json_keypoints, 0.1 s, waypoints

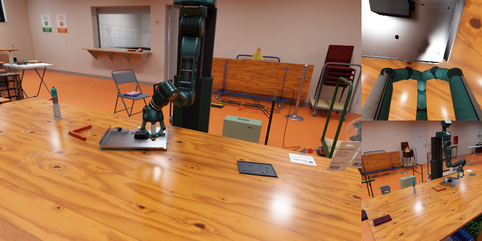R 371 -104 67, 0 1 -100, 18 98 1, 0, tips 0 -8 136, 7 4 136, -7 4 136. Base. Camera 1263 180 494, -93 -17 -34, -19 98 5
{"arm": {"points": [370.9, -105.5, 186.5, 369.0, -113.9, 66.4, 372.7, -94.3, 66.6], "thumb": [0.0, -7.6, 136.4], "index": [6.9, 4.0, 135.9], "middle": [-7.0, 4.1, 136.4]}, "base": [0.0, 0.0, 0.000]}

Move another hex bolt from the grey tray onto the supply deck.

{"arm": {"points": [360.4, -199.9, 185.6, 355.9, -208.6, 65.5, 365.8, -191.2, 65.6], "thumb": [0.0, -5.0, 135.0], "index": [3.2, 2.1, 133.4], "middle": [-2.3, 1.2, 132.9]}}
